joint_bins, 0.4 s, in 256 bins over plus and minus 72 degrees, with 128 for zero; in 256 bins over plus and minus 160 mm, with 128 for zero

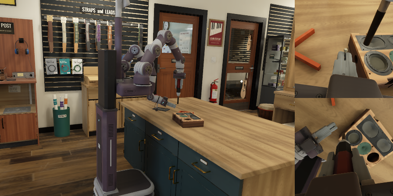R joints -20 35 1 101 0 43 -25, 459 -49 275, 0 0 -100, 70 -71 0, 31. L joints -26 34 88 61 0 -72 -2, 453 -6 102, 84 -42 -35, -46 -89 -3, 2. Torso joints 772. Base. Camera -626 -1690 554, 43 88 -19, 90 -43 3

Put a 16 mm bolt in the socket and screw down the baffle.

128 128 128 128 128 128 128 0 126 132 125 130 128 124 131 0 127 128 128 128
